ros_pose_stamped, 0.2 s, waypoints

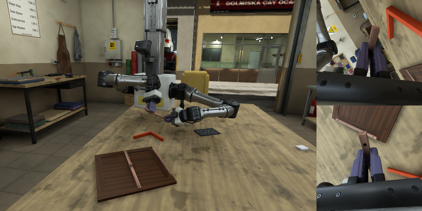R 503 168 966, 60 14 -78, -27 -89 -37, 9. L 404 235 893, -27 -89 -37, 61 14 -78, 8. Base. Camera 1377 517 1235, -91 -32 -25, -34 94 2
right_pose: {position: {x: 0.5031, y: 0.1675, z: 0.9660}, orientation: {x: -0.925, y: 0.190, z: -0.299, w: 0.137}}
right_gripper: {position: 0.0087}
left_pose: {position: {x: 0.4042, y: 0.2353, z: 0.8928}, orientation: {x: 0.346, y: 0.752, z: -0.555, w: 0.078}}
left_gripper: {position: 0.0085}
base: {forward: 0.0000, left: 0.0000, turn_left: 0.000}

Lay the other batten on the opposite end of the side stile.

right_gripper: {position: 0.0078}
left_gripper: {position: 0.0445}
